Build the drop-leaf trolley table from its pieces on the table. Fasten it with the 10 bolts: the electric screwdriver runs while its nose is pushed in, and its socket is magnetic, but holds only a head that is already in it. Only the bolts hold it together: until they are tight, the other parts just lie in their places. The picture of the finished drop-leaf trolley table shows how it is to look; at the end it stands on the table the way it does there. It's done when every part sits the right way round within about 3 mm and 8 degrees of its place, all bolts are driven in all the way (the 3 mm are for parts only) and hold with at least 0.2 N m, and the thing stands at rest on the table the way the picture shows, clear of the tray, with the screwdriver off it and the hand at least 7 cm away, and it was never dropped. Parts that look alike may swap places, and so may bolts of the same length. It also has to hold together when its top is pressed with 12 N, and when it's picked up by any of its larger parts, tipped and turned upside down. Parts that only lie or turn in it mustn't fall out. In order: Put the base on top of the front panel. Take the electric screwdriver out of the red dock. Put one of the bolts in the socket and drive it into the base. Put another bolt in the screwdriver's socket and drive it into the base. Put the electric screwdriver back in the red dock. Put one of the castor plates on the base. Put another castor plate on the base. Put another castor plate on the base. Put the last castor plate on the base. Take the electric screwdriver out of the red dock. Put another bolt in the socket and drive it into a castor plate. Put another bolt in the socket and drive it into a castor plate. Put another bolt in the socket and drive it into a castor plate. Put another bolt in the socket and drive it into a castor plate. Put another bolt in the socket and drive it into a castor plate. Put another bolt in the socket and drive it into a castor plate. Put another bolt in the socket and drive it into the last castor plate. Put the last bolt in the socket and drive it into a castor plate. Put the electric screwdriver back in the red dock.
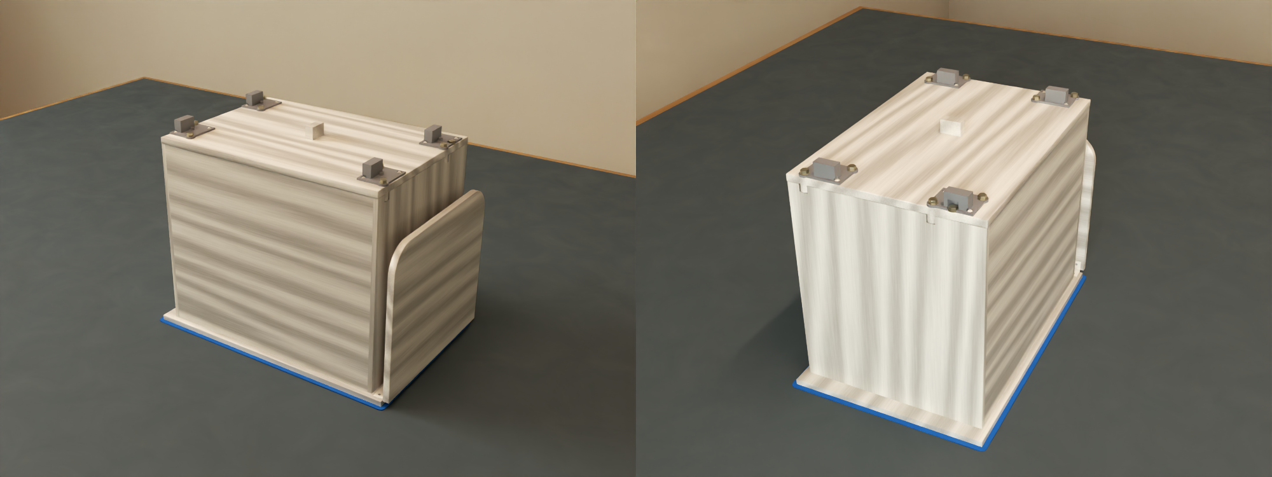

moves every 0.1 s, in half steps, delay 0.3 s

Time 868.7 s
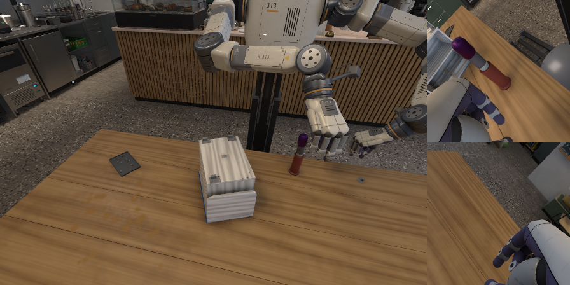C538 R571588348503600496517496402008t514531624i515563626m506544574r490540566l479539560e500549427 L644641403500600500590500456008t515470624i516437625m506456574r490460566l479461559e699549446

L561556505499540498500
L557552502501536497500
L550544500502532499500
L539532499500522500500
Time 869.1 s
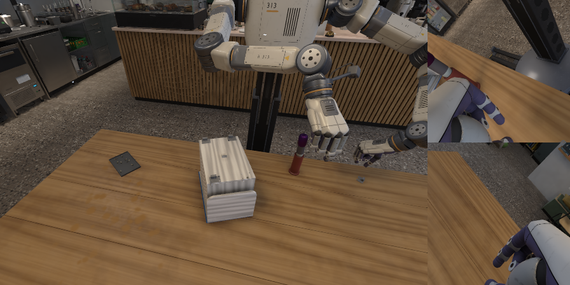C538 R571588348503600496517496402008t514531624i515563626m506544574r490540566l479539560e500549427 L655653404500600500574500432008t515470624i516437625m506456574r490460566l479461559e694556443

L529522501499516498500
L516512502
L505504502500504500500
hold
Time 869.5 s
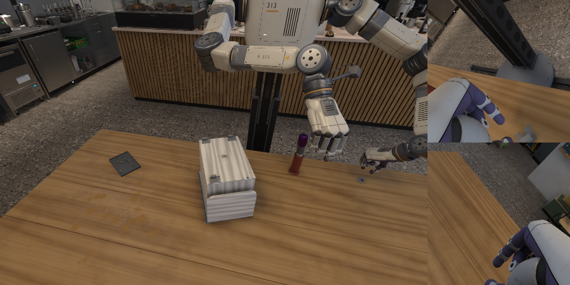C538 R571588348503600496517496402008t514531624i515563626m506544574r490540566l479539560e500549427 L665661404500600500559500419008t515470624i516437625m506456574r490460566l479461559e690561440

hold
hold
hold
hold
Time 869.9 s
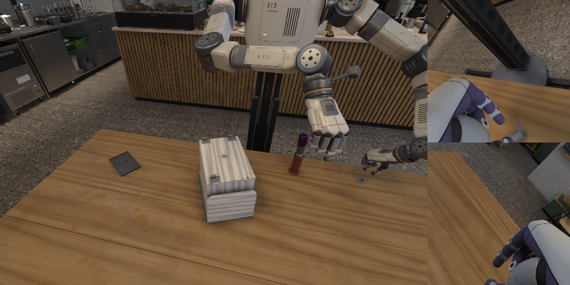C538 R571588348503600496517496402008t514531624i515563626m506544574r490540566l479539560e500549427 L666662404500600500556500417008t515470624i516437625m506456574r490460566l479461559e690561440

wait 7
L499506498500498500500t500499500i500501500
L497516499499492498500
L497528497499486498500
L497534497500484500500e484516494
L497534497500484500500
L499528498
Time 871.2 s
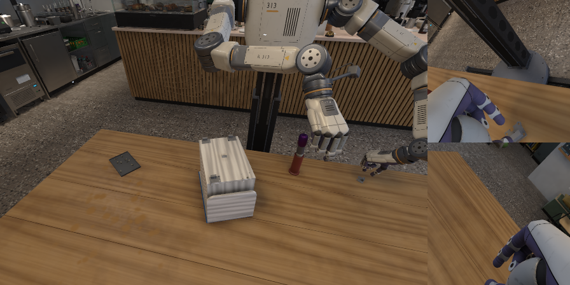C538 R571588348503600496517496402008t514531624i515563626m506544574r490540566l479539560e500549427 L666665404501600500560499420007t515469624i516437625m506456574r490460566l479461559e689563440

L498524501500496500500
L498522501
L500518500
L500510500
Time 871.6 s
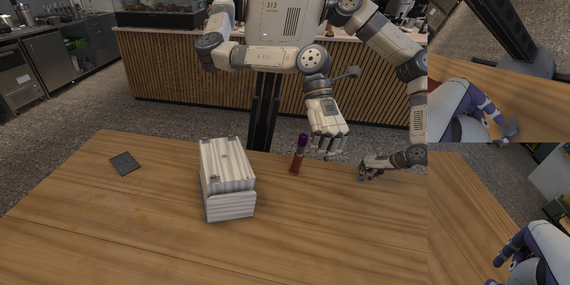C538 R571588348503600496517496402008t514531624i515563626m506544574r490540566l479539560e500549427 L665671403501600500566500425007t515469624i516438625m506456574r490460566l479461559e686566439

hold
hold
hold
Lt500497500i500503500
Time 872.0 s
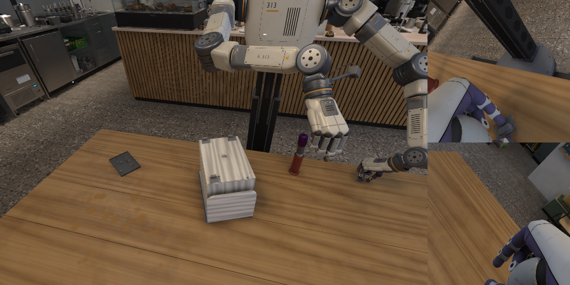C538 R571588348503600496517496402008t514531624i515563626m506544574r490540566l479539560e500549427 L665673403501600500566500425007t515469624i516438625m506456574r490460566l479461559e684568438

Lt500496499i500504499m500500499r500500499
L500502500t501493498i501506498m500500497r500500497l500500498
Lt501494498i501505498l501500497
L500504500m500500497r500500497
Li500502500m500500497r500500497l501500498
Lt500498500m500500497l500500498
